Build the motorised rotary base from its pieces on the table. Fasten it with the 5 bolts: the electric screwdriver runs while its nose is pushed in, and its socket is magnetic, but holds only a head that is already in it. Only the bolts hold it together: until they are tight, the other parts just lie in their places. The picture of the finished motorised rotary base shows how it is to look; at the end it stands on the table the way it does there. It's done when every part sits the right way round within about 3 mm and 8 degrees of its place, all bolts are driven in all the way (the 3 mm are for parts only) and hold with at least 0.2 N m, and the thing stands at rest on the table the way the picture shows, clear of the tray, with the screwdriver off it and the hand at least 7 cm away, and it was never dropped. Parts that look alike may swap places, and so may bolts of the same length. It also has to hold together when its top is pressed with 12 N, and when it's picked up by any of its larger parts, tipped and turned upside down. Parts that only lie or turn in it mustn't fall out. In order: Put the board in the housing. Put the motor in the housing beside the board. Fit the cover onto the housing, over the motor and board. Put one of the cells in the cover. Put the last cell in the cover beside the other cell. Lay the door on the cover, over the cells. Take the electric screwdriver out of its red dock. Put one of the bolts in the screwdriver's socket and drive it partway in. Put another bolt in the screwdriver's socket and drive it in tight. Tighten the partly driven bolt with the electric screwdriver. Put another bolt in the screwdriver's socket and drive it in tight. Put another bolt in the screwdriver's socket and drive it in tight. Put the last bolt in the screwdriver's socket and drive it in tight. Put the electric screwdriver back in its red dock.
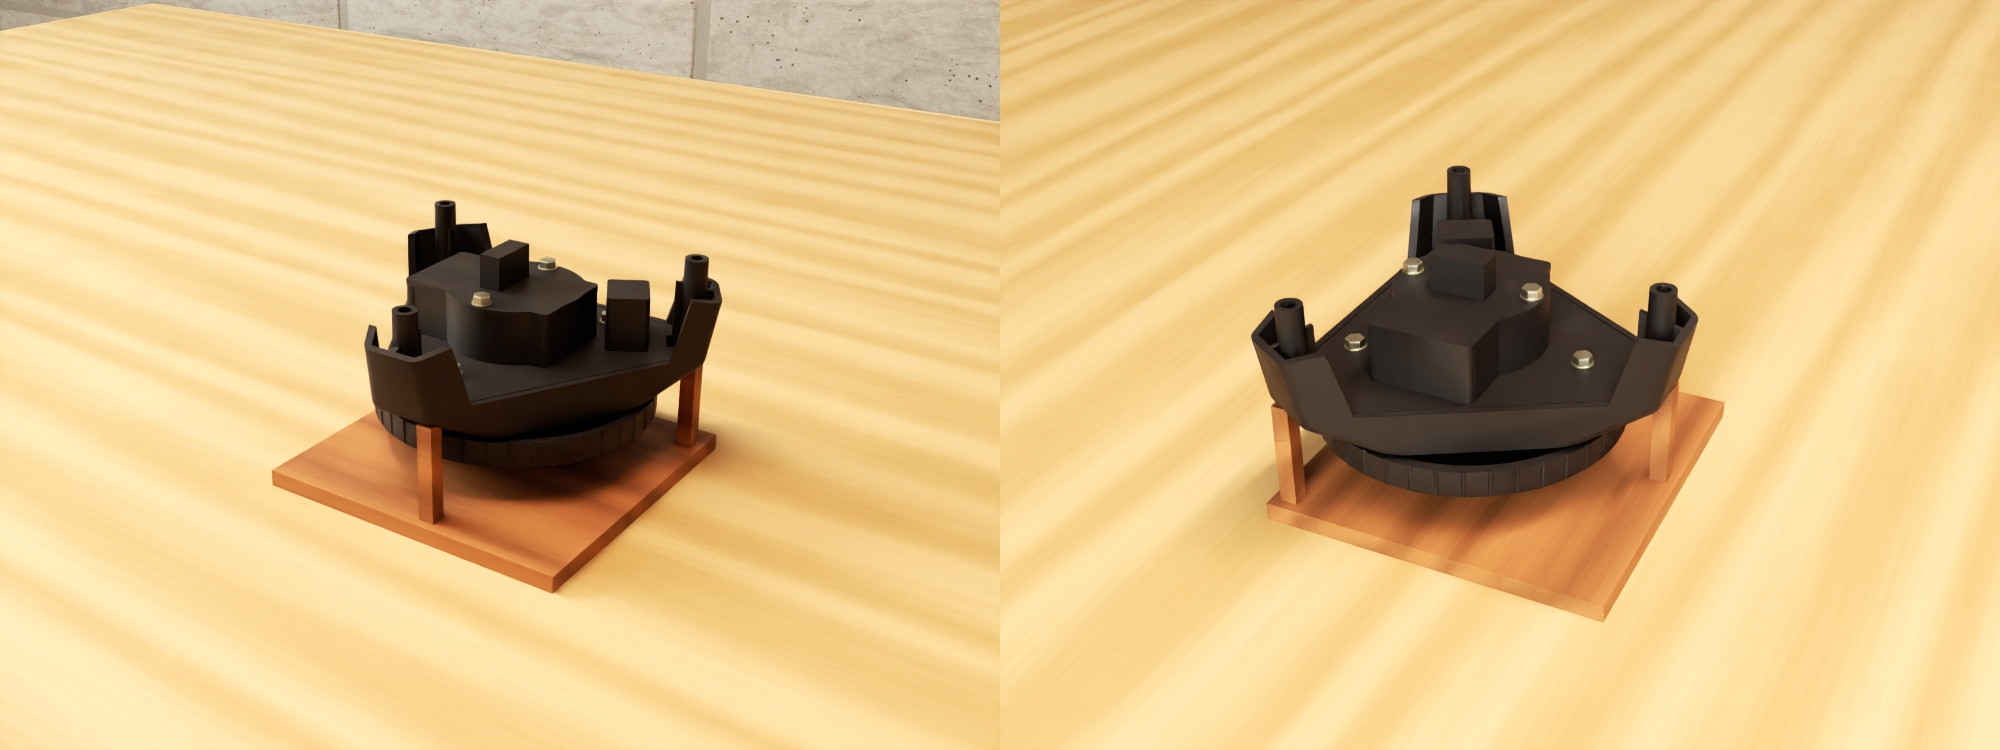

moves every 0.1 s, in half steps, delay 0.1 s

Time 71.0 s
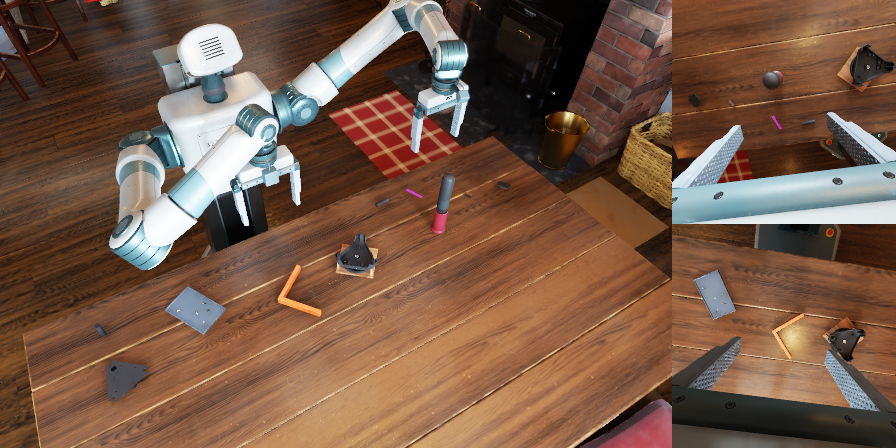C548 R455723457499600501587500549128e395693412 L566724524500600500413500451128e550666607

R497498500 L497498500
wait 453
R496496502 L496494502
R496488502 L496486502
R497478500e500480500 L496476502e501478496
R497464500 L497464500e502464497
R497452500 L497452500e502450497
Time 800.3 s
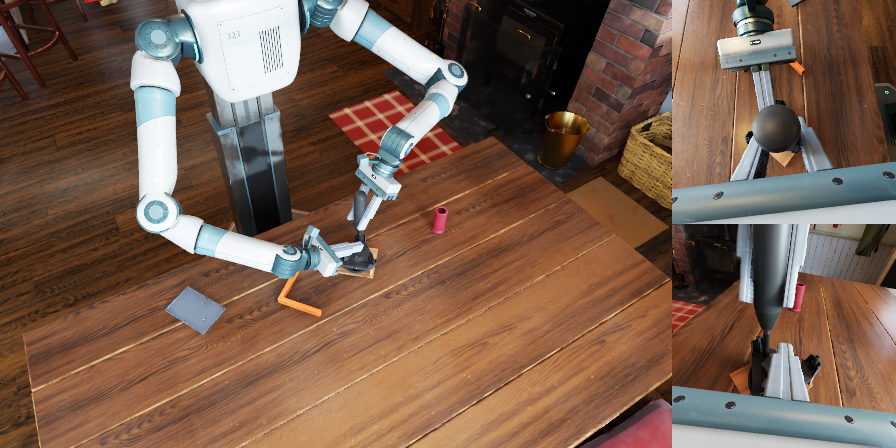C548 R513782477575542552557501418000e385724458 L509764483460587471442501581037e579707576

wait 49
L498502503
L498498503
L498494503
L499492502
L499490502
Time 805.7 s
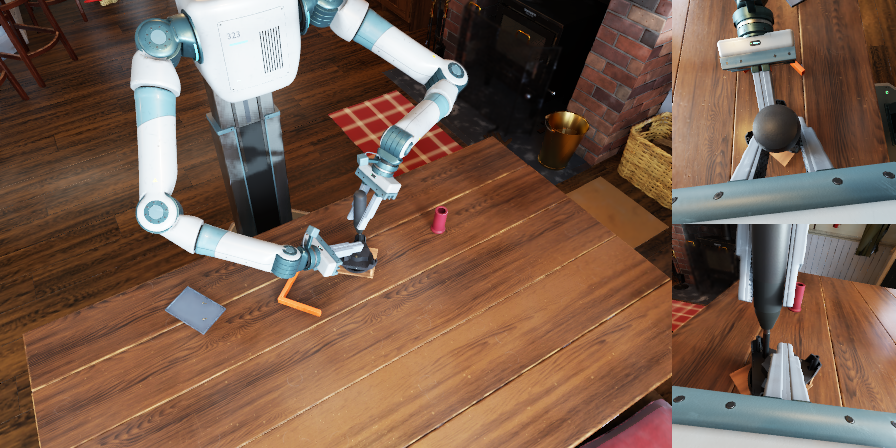C548 R513782477575542552557501418000e385724458 L509764483460587471442501581037e579706576

L499486502
L499480502
L499472502
L499466502
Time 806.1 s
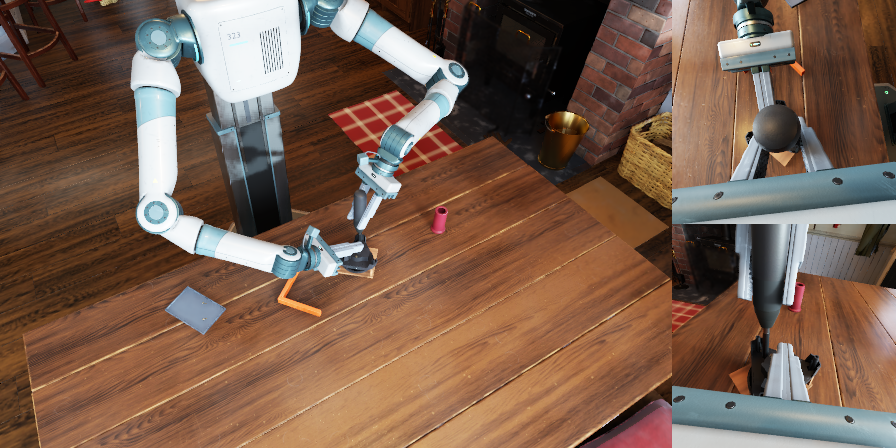C548 R513782477575542552557501418000e384724458 L509764483460587471442501582037e579706576

R496500502 L499466502
R494496501 L499464502
R485486494 L499462502
R473474486 L497460500
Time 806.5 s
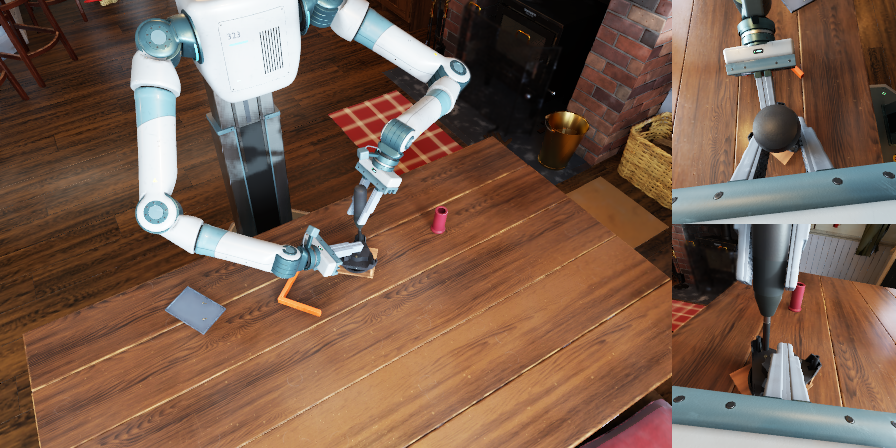C548 R513782477575542552557501418000e384723458 L509758483460587471442500581037e580704575

R457462474 L497458500
R443456466496498499514 L496458502
R432462458485494497509 L497458500
R424474458470486493500e441460480 L497460500
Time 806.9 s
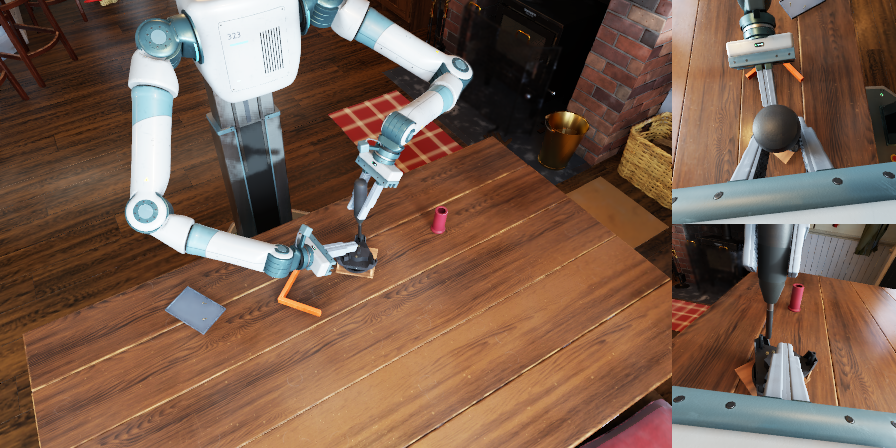C548 R507777473574543551557500418000e378720456 L509752483460587471442500581037e581701574

R418492461454476489500 L496462499500502500500
R411504463439466486500 L492464497500506500500
R410514465430458484500 L484470488501512498500
R407516465426452486500 L471478479501520498500
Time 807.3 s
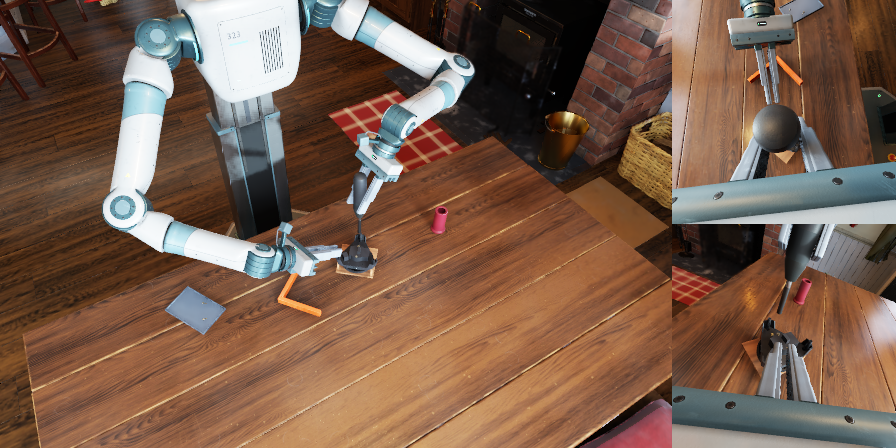C548 R494775466571550549565480426008e368714453 L509747483460587472443500582037e581699572

R407518465428448488500e453458486 L457486467500530497500
R405518464429446489500 L446492459500538497500
R405518464431444490500 L439494454500544497500
R404518466433440491500 L438496453501544498500
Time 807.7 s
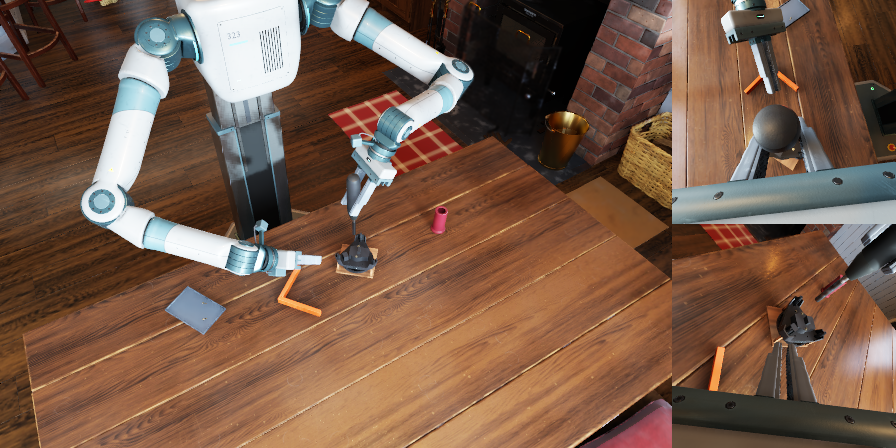C548 R481778461564562544576453456008e359707451 L504744479458588477453500588037e578698562

R407518465434438492500 L439494454500544500500
R407518465436436493500 L443494456499542502500
R406518467439434496500e465464494 L446494459499540502500
R406518467440432498500 L451496462498536503500
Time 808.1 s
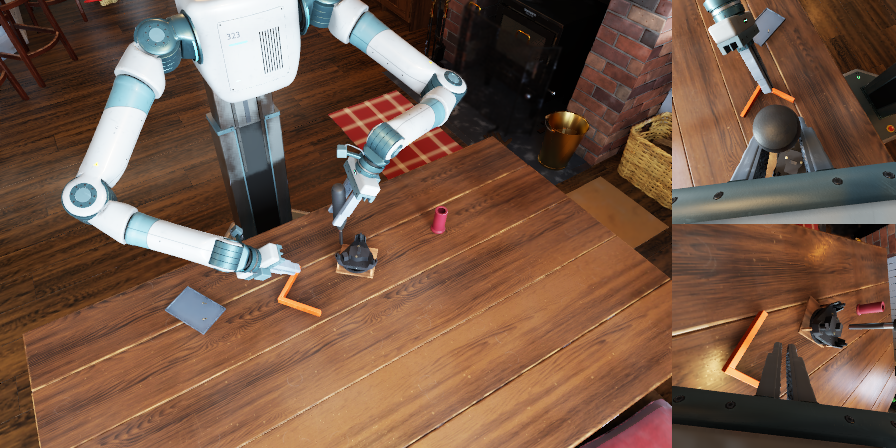C548 R464781454553576537580440509008e351702450 L493744470453588490479500598037e570697547

R407516465443428501500 L459496468498530503500
R405518464446426503500 L470496476499522502500
R407516465450424504500 L482494487499514502500
R405516464452424505500
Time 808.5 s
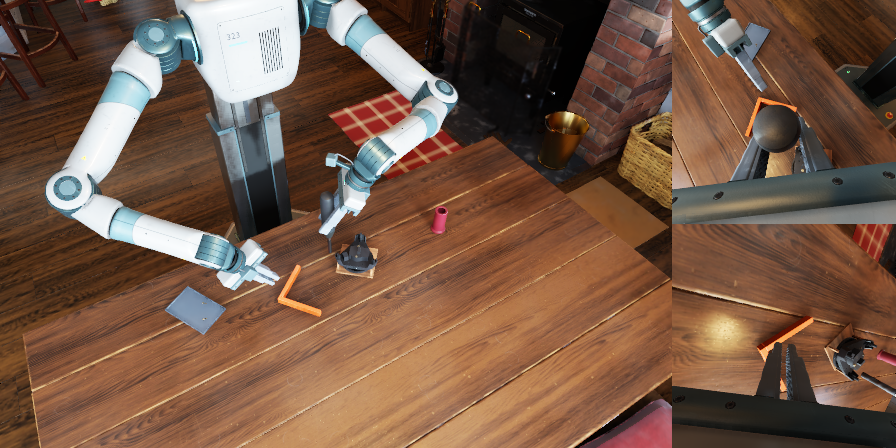C548 R451784449543586529568448552008e344696450 L486744464451587498496500600037e563697537

R404516466455422507500
R405516464457420509500e477470501
R405520464460420511500
R405524464463418513500
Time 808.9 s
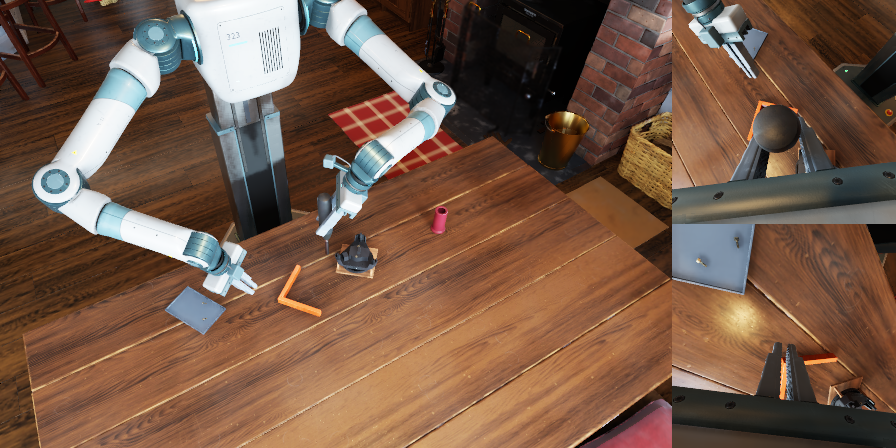C548 R435787443529593521539468587008e339691451 L485744463450587500501500600037e562697535

R404528466467418516500
R406528462468416517500
R408528464472418519500
R416526467476422520500
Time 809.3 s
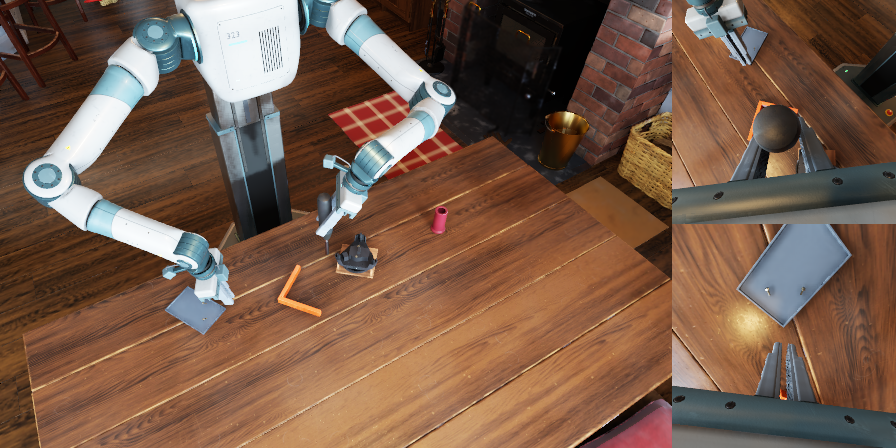C548 R420791437515598512496489599008e335688452 L485744463450587500501500600037e561696535

R430522474483438517500
R447516482488454513500
R468510489491474509500e503494495
hold
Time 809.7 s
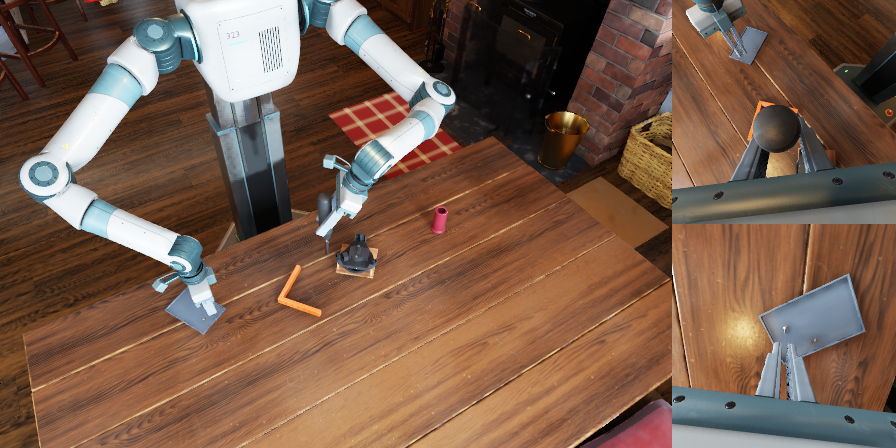C548 R407796431503600503457499590008e333687452 L485744463450587500500500600037e561696535

hold
R499496502499498502500
hold
hold
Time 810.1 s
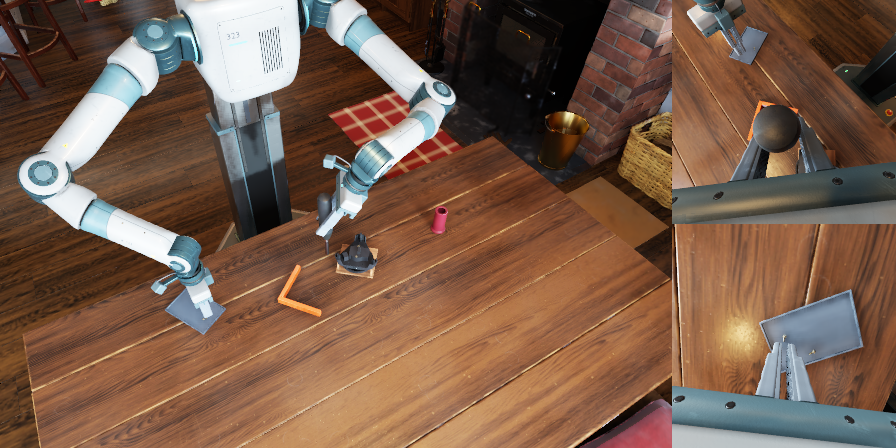C548 R404797430500600500450500586008e334686452 L485744463450587500500500600037e562697535

hold
hold
hold
hold
hold
R500498503
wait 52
R500498503
R500500503
R502502501
R502506501500502500500
R500508500
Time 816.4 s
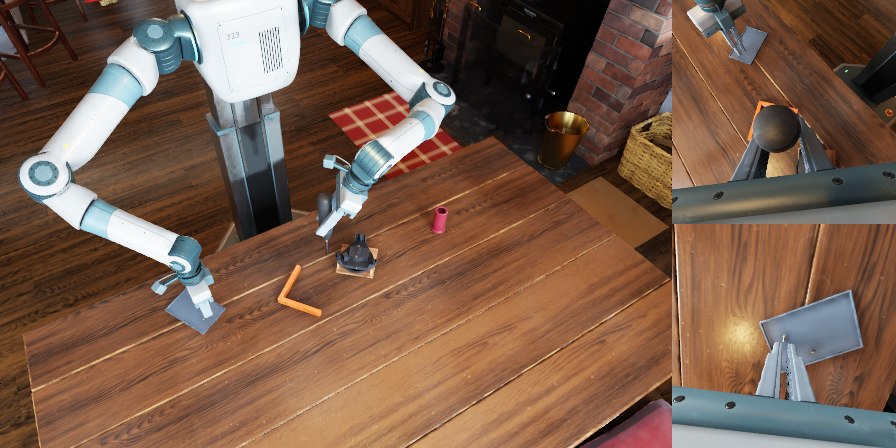C548 R404797430500600500450500586008e334686452 L485744463450587500500500600037e562697535

R500508500
R499510502500502500500
R499510502
R499512502
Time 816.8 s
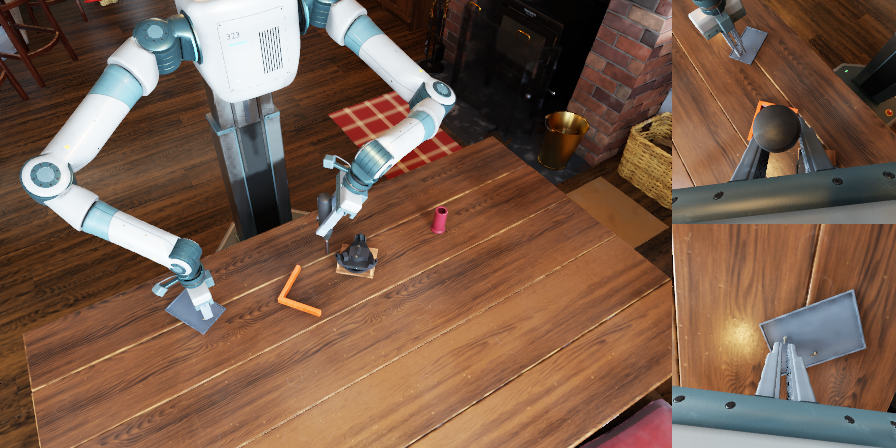C548 R404799430500600501450499587008e334687452 L485744463450587500500500600037e561697535

R499512502
R500512503
R500510503
R502510504
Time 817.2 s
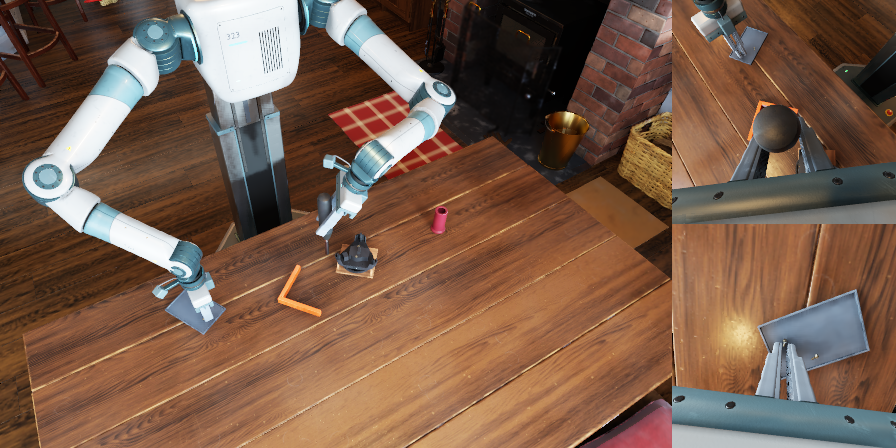C548 R404802429500600501451499587008e335688452 L485744463450587500500500600037e562697535

R502508504
R500508503
hold
R500498503
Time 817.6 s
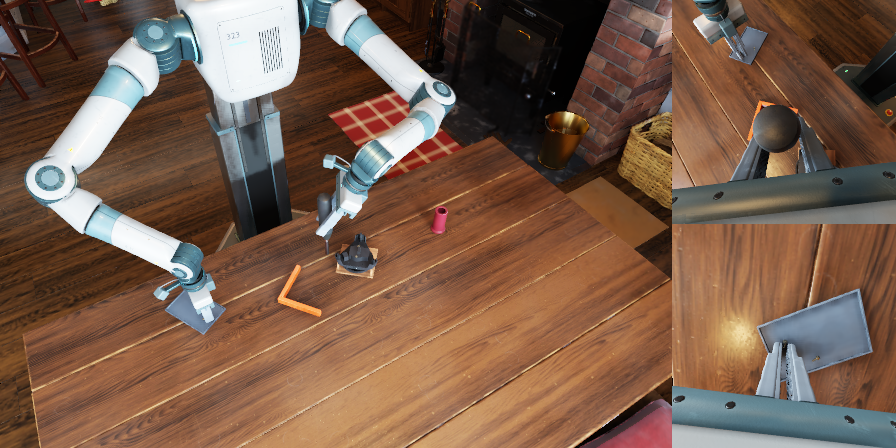C548 R404803429500600501451499587008e336689452 L485744463450587500500500600037e561697535

hold
hold
hold
hold
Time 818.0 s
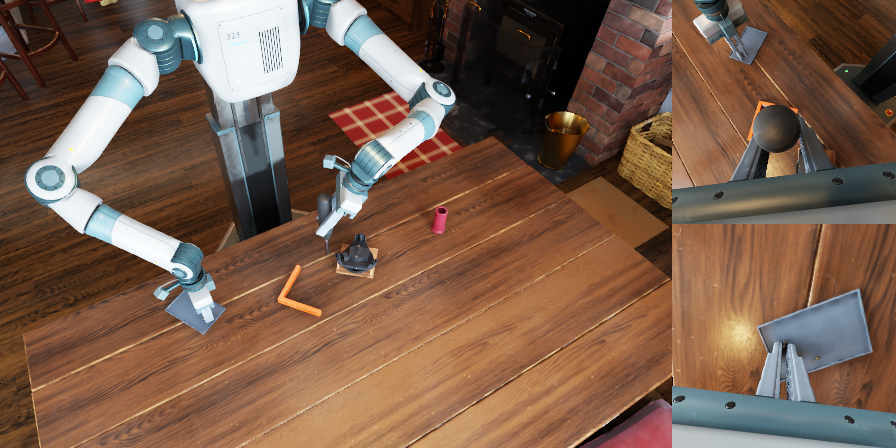C548 R404803429500600501451499587008e336689452 L485744463450587500500500600037e561697535

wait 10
R500498503500500500492
hold
R500498503
hold
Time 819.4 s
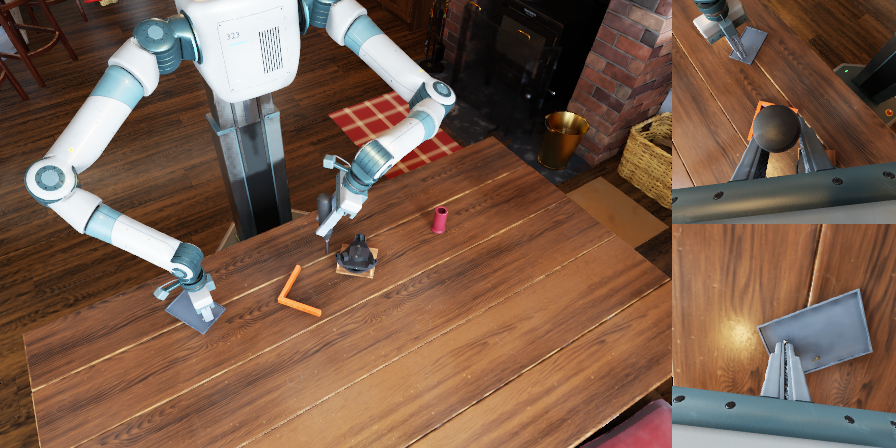C548 R404803430500600501451499587002e336689452 L485744463450587500500500600037e561697535

hold
hold
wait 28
R500494503
R500490503
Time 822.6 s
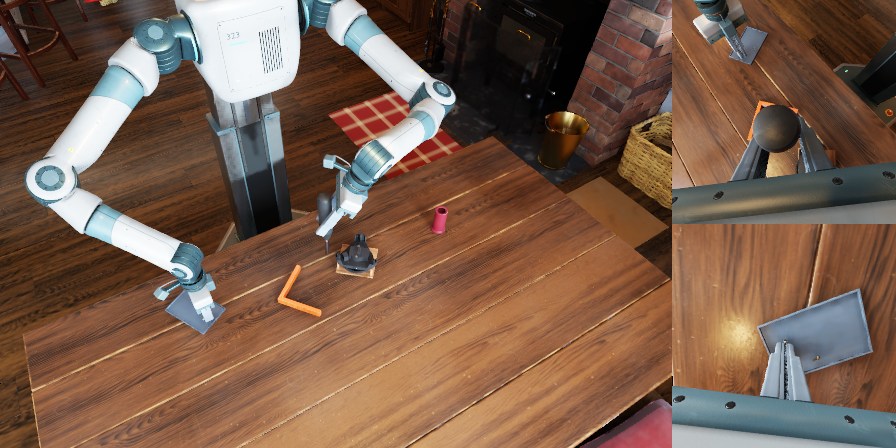C548 R404803429500600501451499587002e336689452 L485744463450587500500500600037e561697535

R503480502500504497500
R506468505502508497500
R517462510506522492500
R533460516511540488500
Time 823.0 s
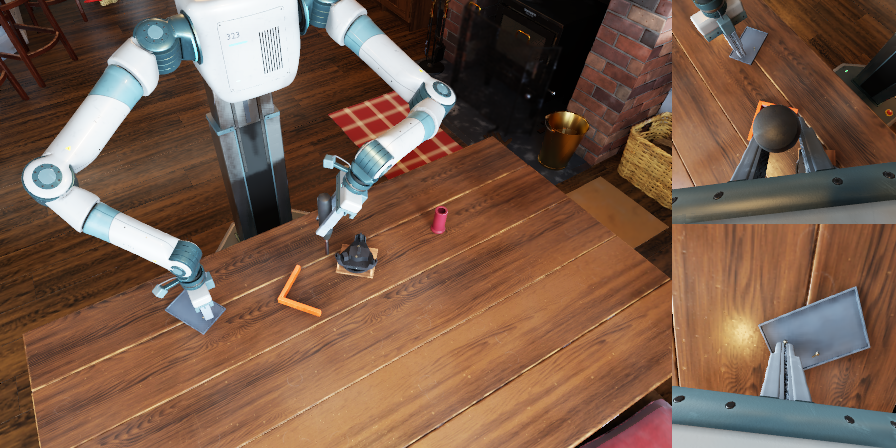C548 R404801429501600501452500588002e335688452 L485744463450587500500500600037e561697535

R549464521517556483500
R560466523521566481500
R565470527527572480500
R569470527533578482500
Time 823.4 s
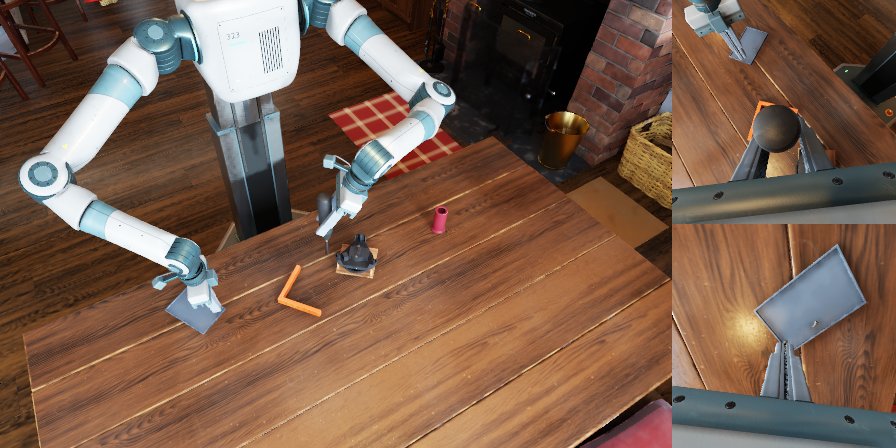C548 R412795432511599508482494598002e333688452 L485744463450587500500500600037e562697535

R572470530537580482500e508510499
R573470528540580482500
R573472528542578486500
R575474526545576488500
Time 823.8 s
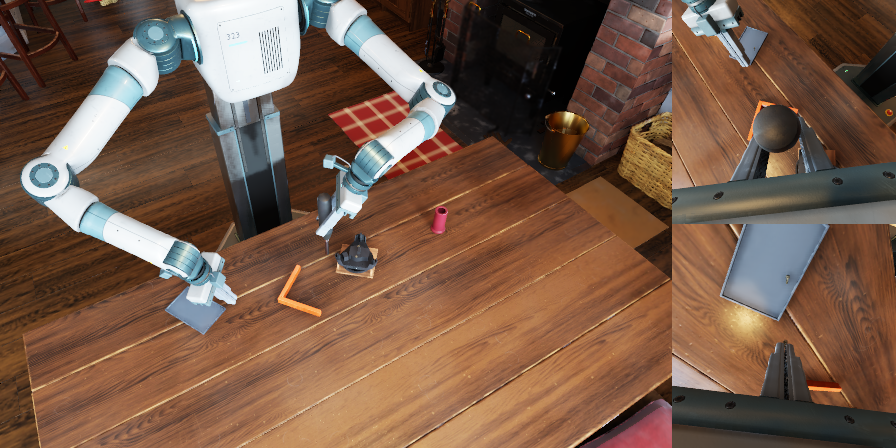C548 R424790437527594520524474593002e334689453 L485744463450587500500500600037e562697535

R572480527549574491500
R572484527552572493500
R571488529555568495500
R570488526555566495500e527530500
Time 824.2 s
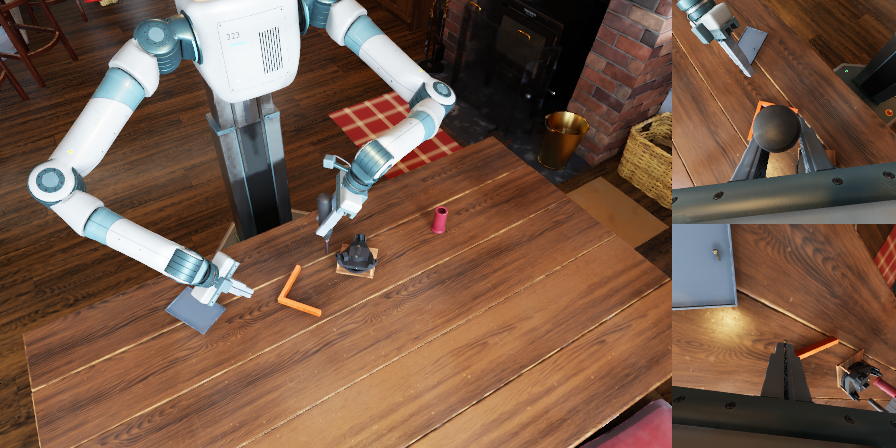C548 R435787441542586530556449565002e336693453 L485744463450587500500500600037e562697535

R567488526558564498500
R567488526562562500500
R569488527565560502500
R571488529568558505500
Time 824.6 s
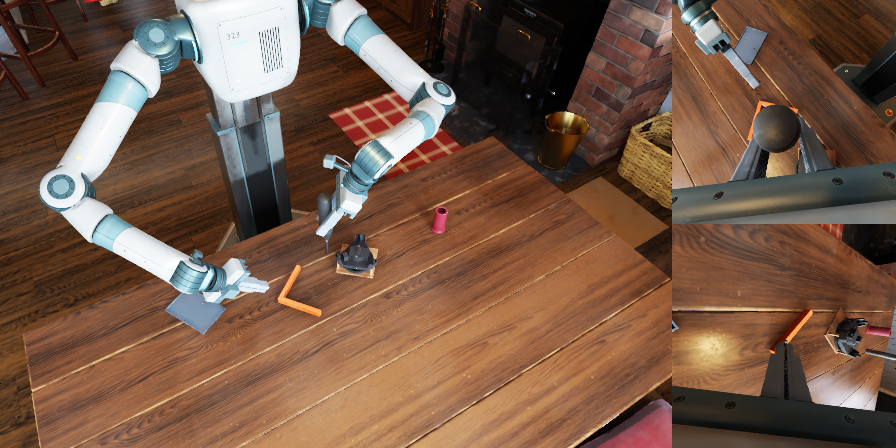C548 R446786444555573539572434522002e340698453 L485744463450587500500500600037e562697535

R572486527571556507500
R572486527574554506500
R572486527577550509500
R570486526579546510500e553544506
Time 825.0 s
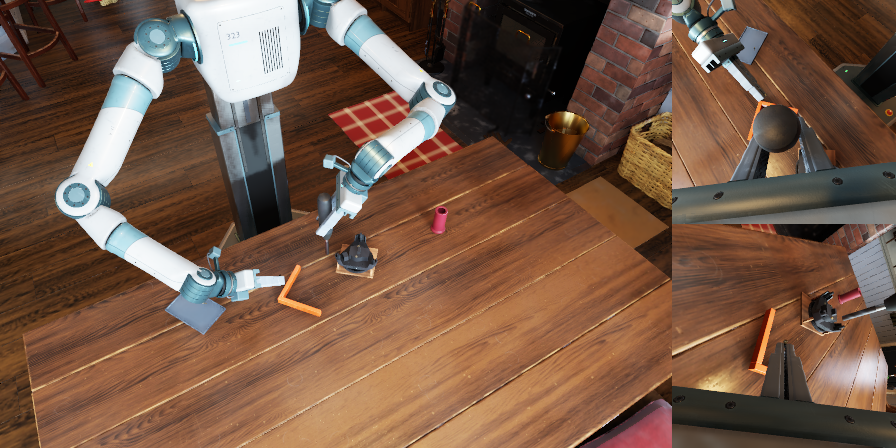C548 R458784449567558547573438472002e345705454 L485744463450587500500500600037e561697535

R570486526581542511500
R570486526581538514500e559554513
R570486526581534514500e559570528
R569486527578528514500e560582540
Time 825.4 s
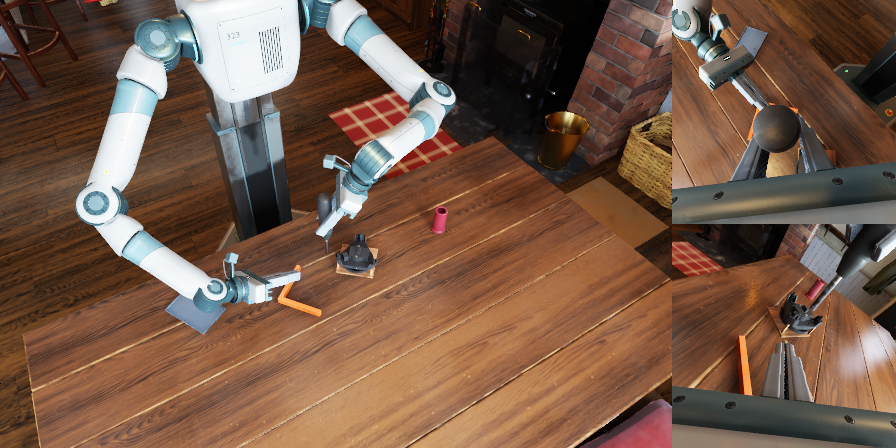C548 R467783452574542552567461436002e354712455 L485744463450587500500500600037e561697535

R565486529566522511500
R563490533550516509500e552560535
R560492536531510505500
R558496539e541538525
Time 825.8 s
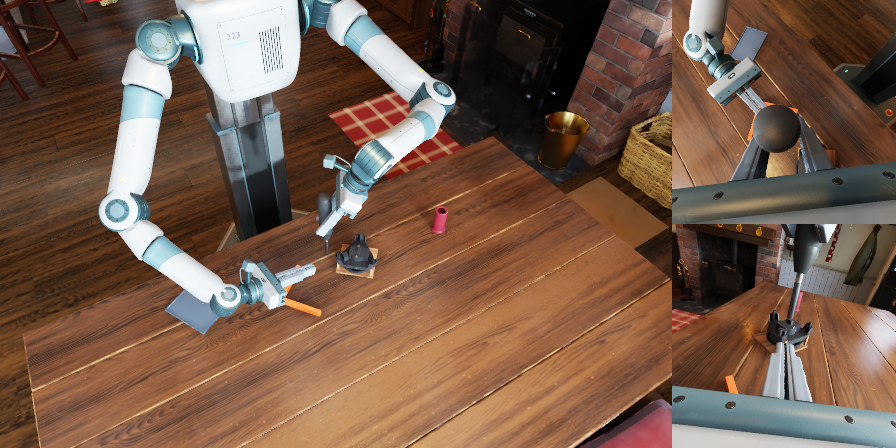C548 R480781457579525555558497418002e362723461 L485744463450587500501500600037e562697535

R550498536
R539498531
R525498520
R512498511
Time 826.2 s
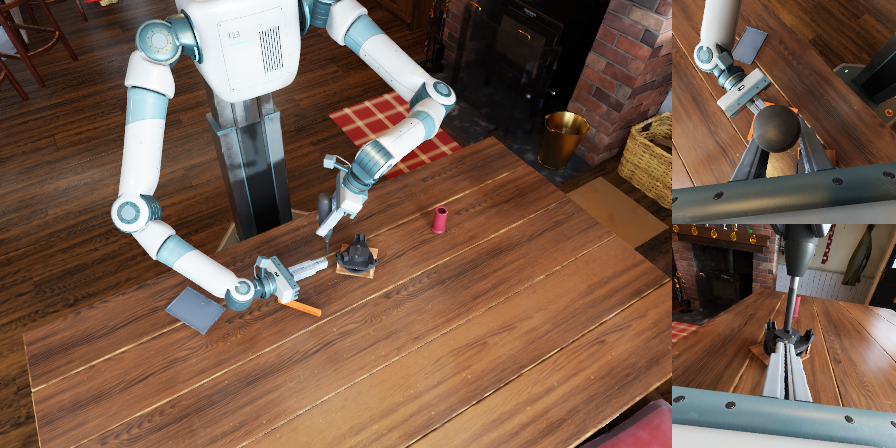C548 R488781462580523555557501418002e367728464 L485744463450587500500500600037e561696535

hold
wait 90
L500496503
L500498503
L500502503
